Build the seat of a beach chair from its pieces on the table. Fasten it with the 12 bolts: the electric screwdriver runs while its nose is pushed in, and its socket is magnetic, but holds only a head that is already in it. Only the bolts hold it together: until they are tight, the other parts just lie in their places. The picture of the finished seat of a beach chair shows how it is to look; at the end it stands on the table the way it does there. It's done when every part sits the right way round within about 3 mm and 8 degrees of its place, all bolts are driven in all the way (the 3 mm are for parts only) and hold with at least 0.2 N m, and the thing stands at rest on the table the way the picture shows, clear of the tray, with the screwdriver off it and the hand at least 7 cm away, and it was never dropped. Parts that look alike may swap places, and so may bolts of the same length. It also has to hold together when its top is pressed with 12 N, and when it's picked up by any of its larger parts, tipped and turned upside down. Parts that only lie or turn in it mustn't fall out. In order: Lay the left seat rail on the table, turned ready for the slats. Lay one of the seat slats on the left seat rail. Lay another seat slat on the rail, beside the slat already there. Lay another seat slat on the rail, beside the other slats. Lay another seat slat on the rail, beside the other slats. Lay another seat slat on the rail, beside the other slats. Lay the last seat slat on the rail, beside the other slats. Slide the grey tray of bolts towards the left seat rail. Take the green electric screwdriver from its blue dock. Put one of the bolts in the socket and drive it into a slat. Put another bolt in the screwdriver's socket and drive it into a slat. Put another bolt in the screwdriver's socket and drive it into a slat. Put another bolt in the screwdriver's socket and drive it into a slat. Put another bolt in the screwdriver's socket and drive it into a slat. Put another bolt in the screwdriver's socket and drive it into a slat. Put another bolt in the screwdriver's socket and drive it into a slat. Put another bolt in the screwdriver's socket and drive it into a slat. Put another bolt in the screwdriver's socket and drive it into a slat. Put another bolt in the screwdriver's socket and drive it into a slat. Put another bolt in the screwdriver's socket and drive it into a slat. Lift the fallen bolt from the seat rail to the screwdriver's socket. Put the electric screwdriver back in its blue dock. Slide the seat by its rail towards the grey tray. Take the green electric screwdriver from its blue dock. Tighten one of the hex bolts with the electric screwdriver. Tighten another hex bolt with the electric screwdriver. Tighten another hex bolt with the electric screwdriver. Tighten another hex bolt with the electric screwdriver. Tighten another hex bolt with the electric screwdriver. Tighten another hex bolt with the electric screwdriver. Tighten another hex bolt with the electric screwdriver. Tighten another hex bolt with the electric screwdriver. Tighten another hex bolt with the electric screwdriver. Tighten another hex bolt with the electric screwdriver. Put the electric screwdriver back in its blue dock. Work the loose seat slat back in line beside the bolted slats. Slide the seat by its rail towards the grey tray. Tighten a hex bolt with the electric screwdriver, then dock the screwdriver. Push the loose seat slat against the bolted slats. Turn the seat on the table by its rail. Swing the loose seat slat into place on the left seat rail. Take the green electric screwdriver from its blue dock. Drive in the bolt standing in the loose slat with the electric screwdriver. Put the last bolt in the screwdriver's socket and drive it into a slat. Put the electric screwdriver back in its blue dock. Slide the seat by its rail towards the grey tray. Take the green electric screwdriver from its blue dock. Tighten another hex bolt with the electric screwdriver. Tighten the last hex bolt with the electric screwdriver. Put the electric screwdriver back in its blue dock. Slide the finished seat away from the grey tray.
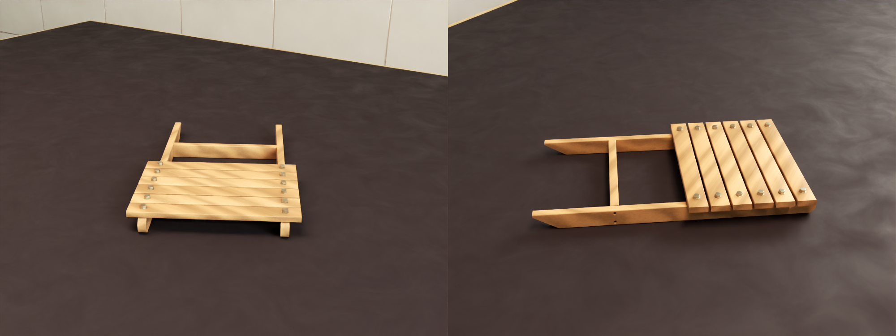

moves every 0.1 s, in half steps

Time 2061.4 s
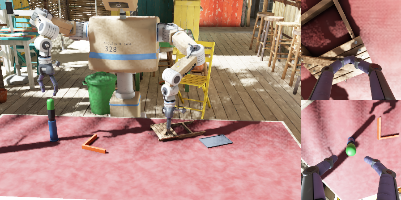C522 R376642623500600500584500446064t500459646i500540646e361561674 L526701631500600500490500401000t500504644i500496644e561605662

Li500524486
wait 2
L501494502i500523486
L501480502t500492495i500514492
L501466502t500508500i500495500
L502464503t500519502i500482503
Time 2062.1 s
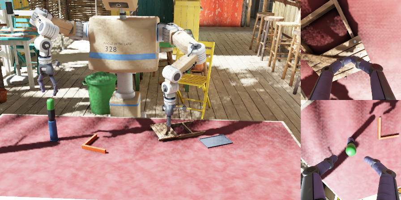C522 R376643623500600500584500446064t500459646i500540646e361561674 L527697631500600500490500401000t500508644i500495643e562603662

L500470504t500519502i500480503
L499482503
hold
Lt500501500
hold
hold
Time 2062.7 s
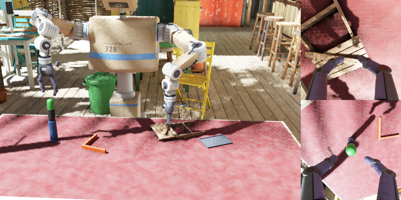C522 R376643623500600500584500446064t500459646i500540646e361561674 L527694631500600500490500401032t500525646i500476646e563601662

L498498504500508500500
L496496505500520500500
L496496505500536500500
L494498506500552500500
L493498508500564500500
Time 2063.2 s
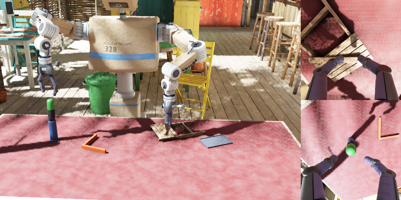C522 R376643623500600500584500446064t500459646i500540646e361561674 L526694632500600501466501406032t500525646i500476647e563600662

L492498507498572501500
L494498506498572501500
L496496505500570500500
L497496506500572500500
L494496506500572500500
